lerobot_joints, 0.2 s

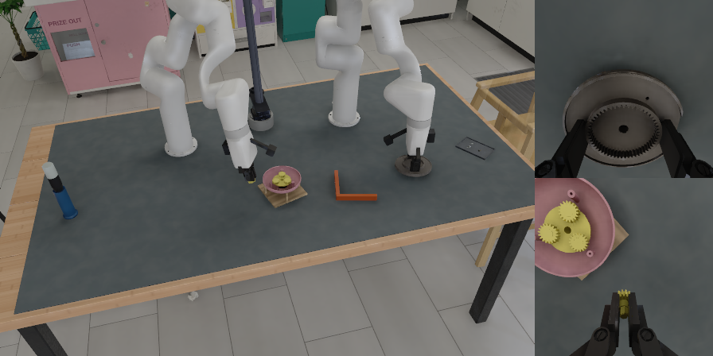R joints 126 31 -99 141 52 45 -72, 432 -122 125, 14 13 -98, 88 -46 6, 9. L joints 31 7 -48 152 18 20 -143, 415 457 31, 8 1 -100, -94 34 -7, 75. Camera 1552 -257 1082, -74 13 -66, 22 97 -6
{"right_j1.pos": 126.0, "right_j2.pos": 31.3, "right_j3.pos": -98.6, "right_j4.pos": 141.0, "right_j5.pos": 51.8, "right_j6.pos": 45.1, "right_j7.pos": -72.0, "right_grip.pos": 10, "left_j1.pos": 30.6, "left_j2.pos": 7.4, "left_j3.pos": -47.7, "left_j4.pos": 151.5, "left_j5.pos": 18.0, "left_j6.pos": 20.0, "left_j7.pos": -143.4, "left_grip.pos": 84}

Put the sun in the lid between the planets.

{"right_j1.pos": 129.9, "right_j2.pos": 34.4, "right_j3.pos": -96.1, "right_j4.pos": 139.5, "right_j5.pos": 56.9, "right_j6.pos": 44.9, "right_j7.pos": -60.0, "right_grip.pos": 5, "left_j1.pos": 30.5, "left_j2.pos": 7.4, "left_j3.pos": -47.7, "left_j4.pos": 151.5, "left_j5.pos": 18.1, "left_j6.pos": 20.0, "left_j7.pos": -143.4, "left_grip.pos": 74}
